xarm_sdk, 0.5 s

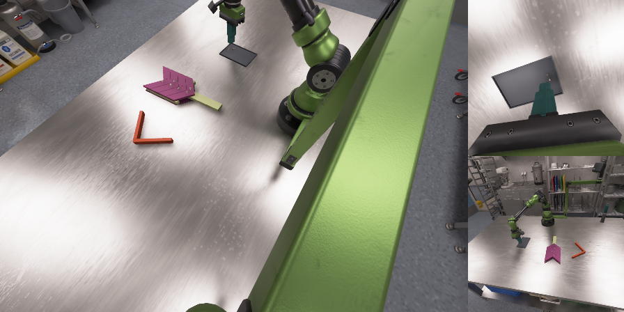R 420 -198 811, 1 7 -100, 98 -20 -1, 0. Camera 11 450 1282, 21 -34 -92, -85 -52 0
arm.set_servo_cartesian([420.2, -197.9, 811.4, -179.7, -3.9, 78.7])
arm.set_gripper_position(0)

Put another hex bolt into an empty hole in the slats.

arm.set_servo_cartesian([414.9, -211.0, 789.6, -179.9, 0.0, 78.2])
arm.set_gripper_position(26)
